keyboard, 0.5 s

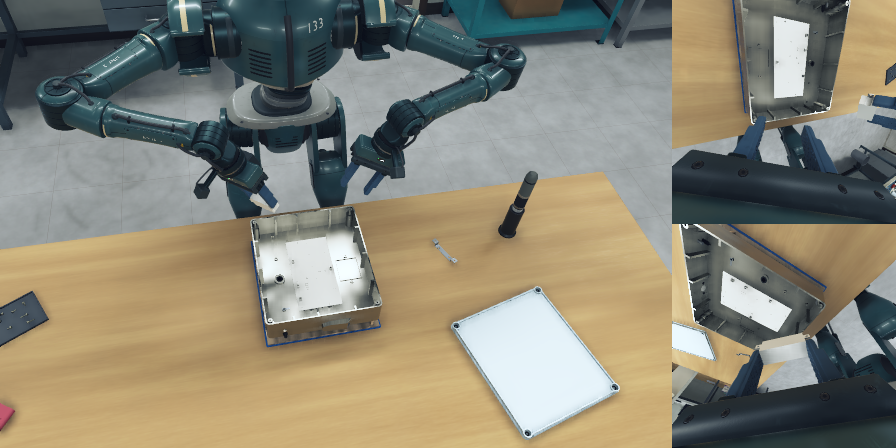R -127 976 836, 41 91 10, -75 27 60, 59. L 89 971 877, -42 90 -8, -91 -42 1, 50. Base. Camera 1978, 3 79 62, 100 -4 0

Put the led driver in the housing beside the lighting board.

R> d41 f16 s7 i11 e16 l6 x10 L> a32 f6 s25 i1 q4 j10 x4
